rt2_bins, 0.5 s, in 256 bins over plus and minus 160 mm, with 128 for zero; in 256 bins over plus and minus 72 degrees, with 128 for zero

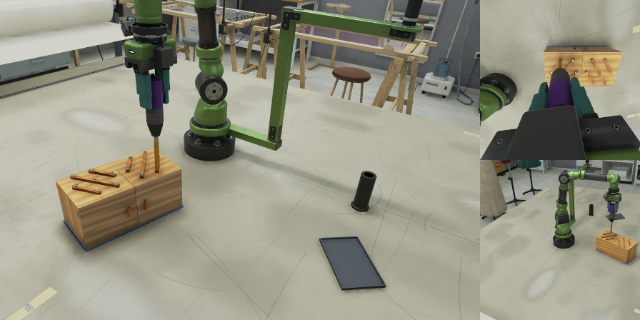R 340 90 1057, 1 2 -100, 100 -9 1, 37. Camera 879 607 1348, -75 -42 -51, -52 85 6

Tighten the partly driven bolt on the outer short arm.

0 128 128 124 128 128 128 182
